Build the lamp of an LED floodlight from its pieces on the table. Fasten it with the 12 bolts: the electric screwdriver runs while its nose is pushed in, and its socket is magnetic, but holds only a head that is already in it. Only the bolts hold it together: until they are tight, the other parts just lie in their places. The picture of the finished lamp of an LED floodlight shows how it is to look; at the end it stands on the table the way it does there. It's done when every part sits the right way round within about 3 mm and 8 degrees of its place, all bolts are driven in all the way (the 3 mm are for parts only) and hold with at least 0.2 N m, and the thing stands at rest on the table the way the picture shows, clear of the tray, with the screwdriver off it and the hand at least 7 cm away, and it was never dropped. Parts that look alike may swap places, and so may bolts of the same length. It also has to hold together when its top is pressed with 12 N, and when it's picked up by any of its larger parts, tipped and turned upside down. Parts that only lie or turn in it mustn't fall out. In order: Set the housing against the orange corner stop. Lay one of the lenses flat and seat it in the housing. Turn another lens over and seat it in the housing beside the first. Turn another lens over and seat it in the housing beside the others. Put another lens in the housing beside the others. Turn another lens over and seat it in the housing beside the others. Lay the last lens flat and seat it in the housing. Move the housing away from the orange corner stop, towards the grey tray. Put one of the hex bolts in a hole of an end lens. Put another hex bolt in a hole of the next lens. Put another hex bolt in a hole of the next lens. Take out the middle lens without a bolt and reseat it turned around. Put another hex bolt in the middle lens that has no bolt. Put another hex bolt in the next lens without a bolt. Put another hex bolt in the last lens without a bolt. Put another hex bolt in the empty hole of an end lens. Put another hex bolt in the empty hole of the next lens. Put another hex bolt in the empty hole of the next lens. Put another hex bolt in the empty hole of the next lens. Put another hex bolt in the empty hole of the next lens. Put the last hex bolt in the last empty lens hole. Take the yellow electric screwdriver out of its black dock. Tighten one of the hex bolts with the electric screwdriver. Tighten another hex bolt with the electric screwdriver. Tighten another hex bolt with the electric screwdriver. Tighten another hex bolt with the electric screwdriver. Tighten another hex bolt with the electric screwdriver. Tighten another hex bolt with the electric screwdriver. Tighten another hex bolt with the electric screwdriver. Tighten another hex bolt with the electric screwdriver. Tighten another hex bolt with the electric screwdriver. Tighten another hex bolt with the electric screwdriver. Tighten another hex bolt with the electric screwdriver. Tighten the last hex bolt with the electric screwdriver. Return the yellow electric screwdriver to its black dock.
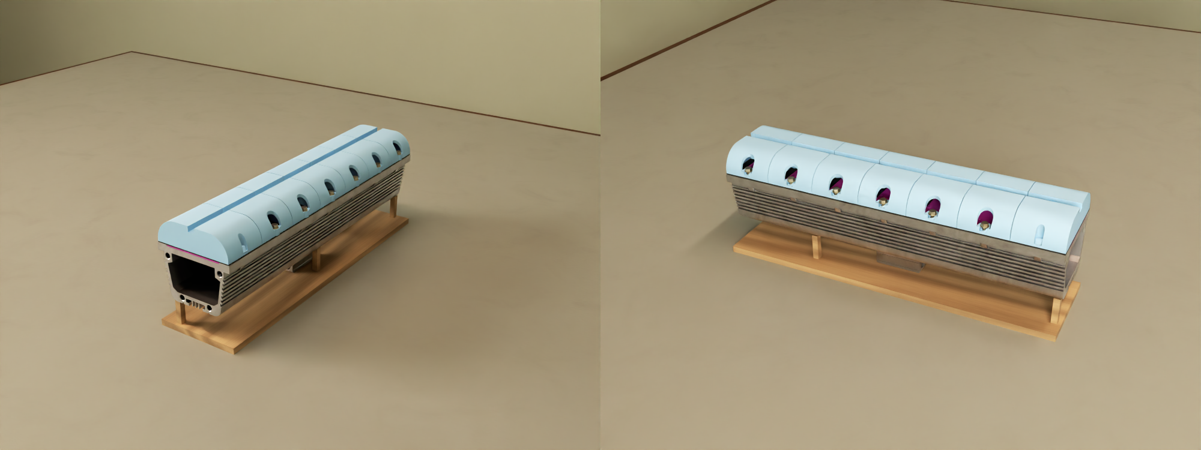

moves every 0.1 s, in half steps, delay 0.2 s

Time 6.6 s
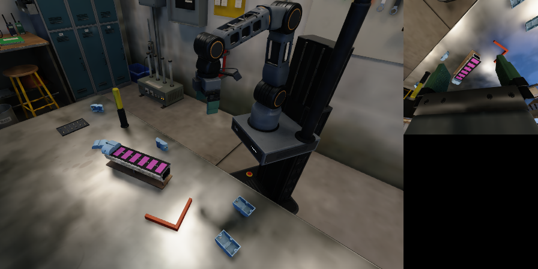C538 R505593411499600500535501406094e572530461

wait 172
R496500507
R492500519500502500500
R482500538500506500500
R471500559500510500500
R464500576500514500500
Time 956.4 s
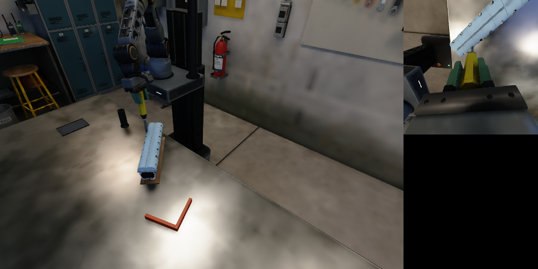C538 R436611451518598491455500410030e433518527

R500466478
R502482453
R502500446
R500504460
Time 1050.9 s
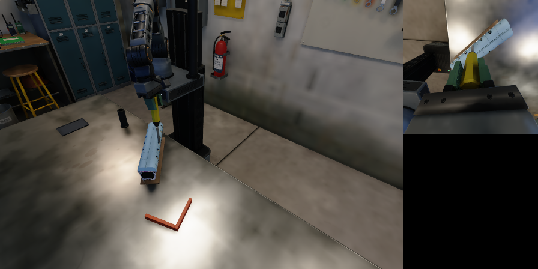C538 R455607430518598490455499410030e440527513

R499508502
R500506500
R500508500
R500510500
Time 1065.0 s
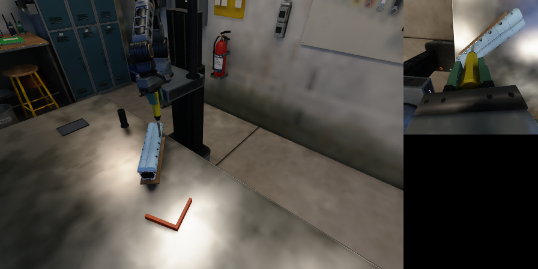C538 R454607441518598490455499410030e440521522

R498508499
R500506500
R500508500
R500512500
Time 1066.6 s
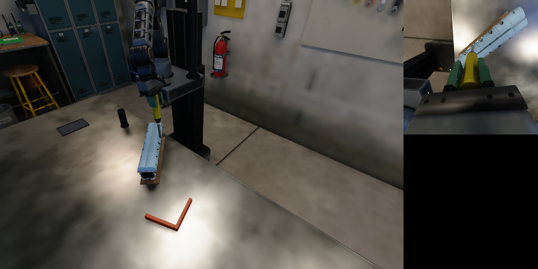C538 R454610441518598491455500410030e440522521

hold
hold
hold
R500506500
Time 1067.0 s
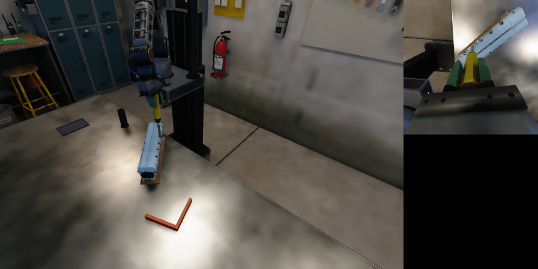C538 R454610441518598491455500410030e440522521

hold
hold
hold
hold
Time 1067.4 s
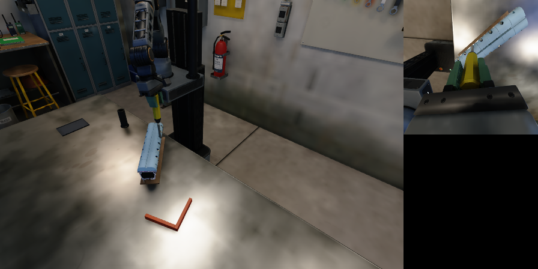C538 R454610441518598491455500410030e440522521

hold
hold
hold
hold
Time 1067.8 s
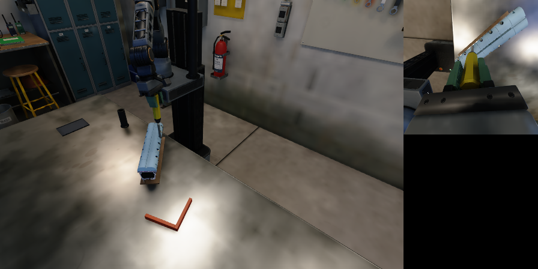C538 R454610441518598491455500410030e440522521

hold
hold
hold
hold
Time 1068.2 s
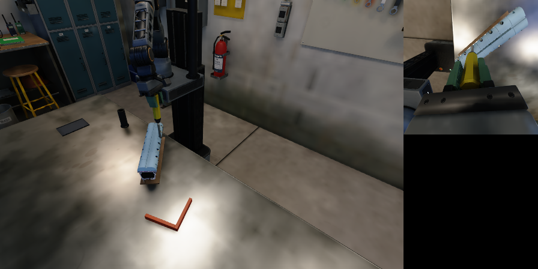C538 R454610441518598491455500410030e440522521

hold
hold
hold
hold
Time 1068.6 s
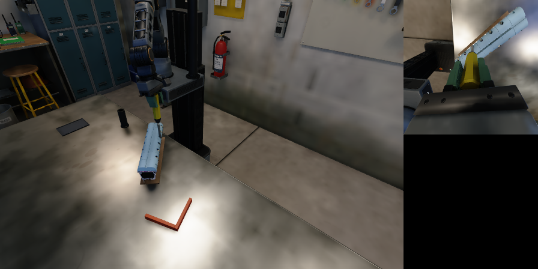C538 R454610441518598491455500410030e440522521

R500506500
R500508500
R500510500
R500512500
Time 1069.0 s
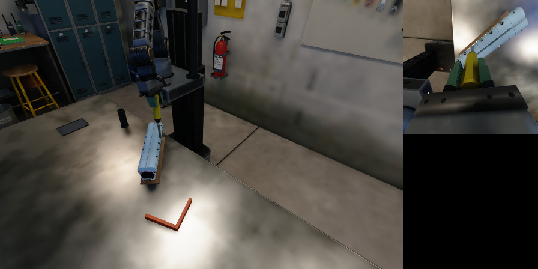C538 R454611441518598491455500410030e440522520

hold
R500510500
R500510500
hold
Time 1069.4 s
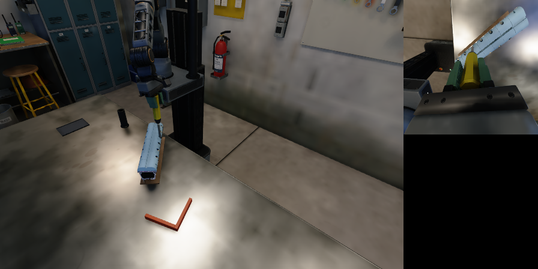C538 R454611441518598491455500410030e440522520

R500512500
hold
hold
R500512500
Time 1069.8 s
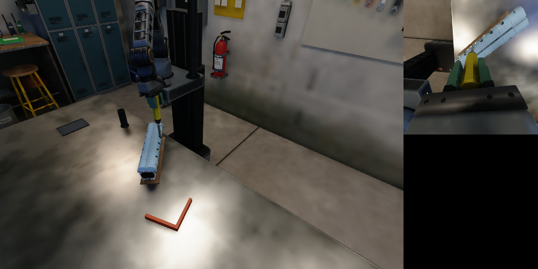C538 R454611441518598491455500410030e440522520

hold
R500512500
hold
hold
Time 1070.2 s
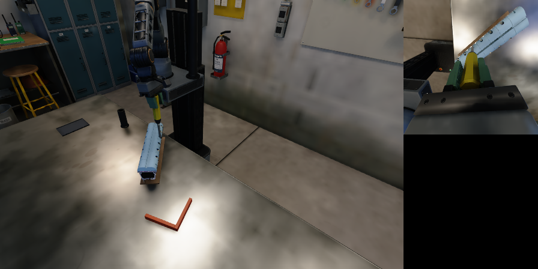C538 R454612441518598491455500411030e440522520

R500512500
hold
R500512500
hold
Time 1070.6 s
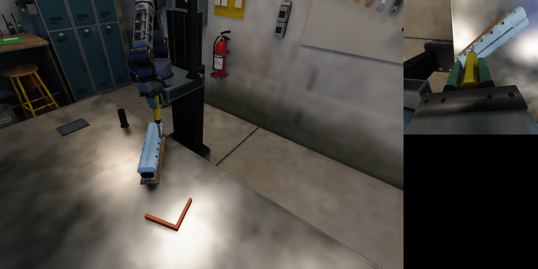C538 R454612441518598491455500410030e440522520

R500512500
hold
R500512500
hold
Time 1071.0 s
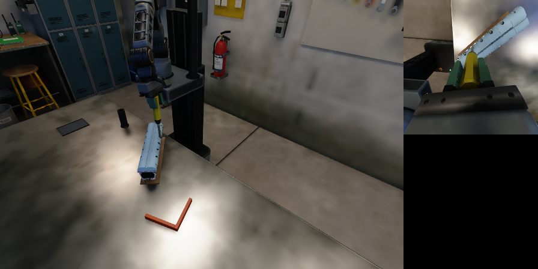C538 R454612441518598491455500410030e440522520

R500512500
hold
R500514500
hold
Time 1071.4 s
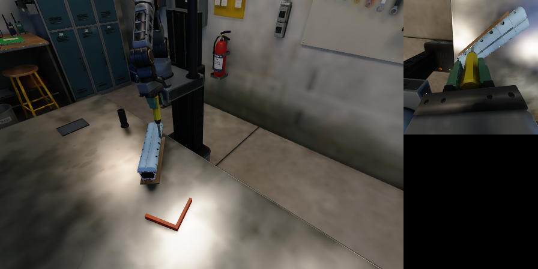C538 R454612441518598491456500410030e440522520

R500512500
hold
hold
hold
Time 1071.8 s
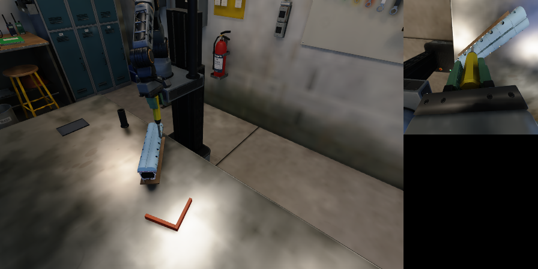C538 R454612441518598491455500410030e440522520

hold
hold
hold
hold
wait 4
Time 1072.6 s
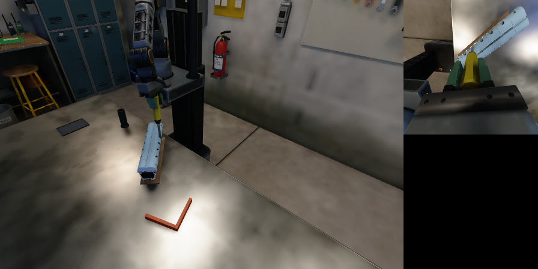C538 R454612441518598491455500410030e440522520

hold
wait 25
R500508500
R500496500
R502482501
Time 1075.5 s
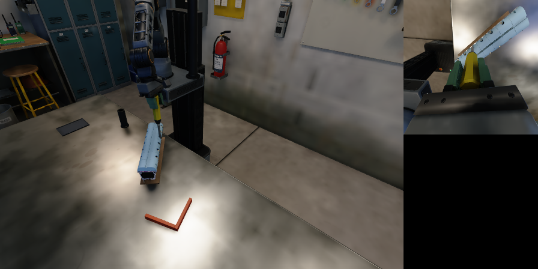C538 R454612441518598491455500411030e440522520

R501472506
R499466519
R496478543
R495494554
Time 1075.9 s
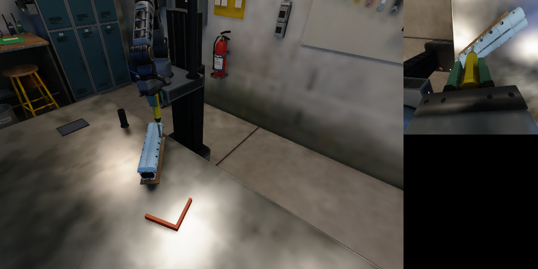C538 R454608442518598490455499410030e440520523

R497502544
R499502523
R499502509
hold
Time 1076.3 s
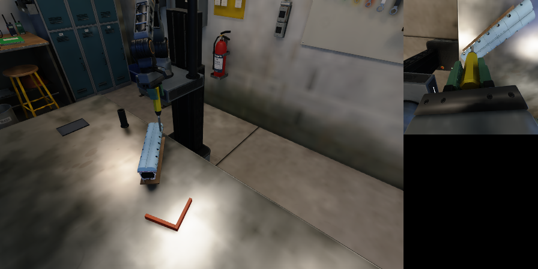C538 R454607452518598490455499411030e439516530

hold
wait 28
R500502500
R499506502
R499508502
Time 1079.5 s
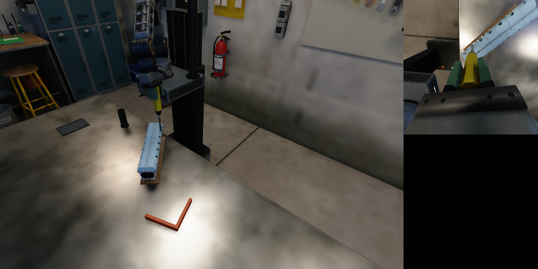C538 R454607452518598490455499410030e439516530

R499508502
R500506500
R500506500
R500506500
